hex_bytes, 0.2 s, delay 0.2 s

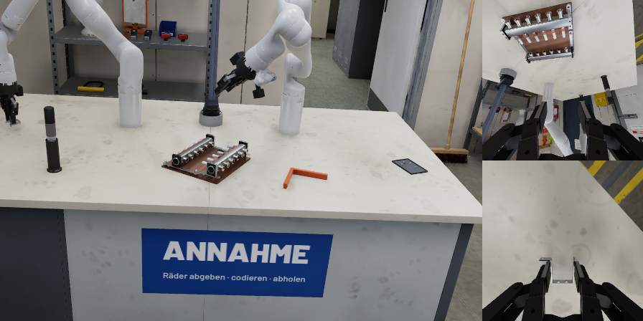R -842 762 1900, 0 100 0, -68 0 73, 35. L -16 481 1559, -56 71 43, -61 0 -79, 49. Camera 1566, 3 42 91, 100 -7 0

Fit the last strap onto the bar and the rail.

79A67F74B8007A889DFF08008008008008008006DC
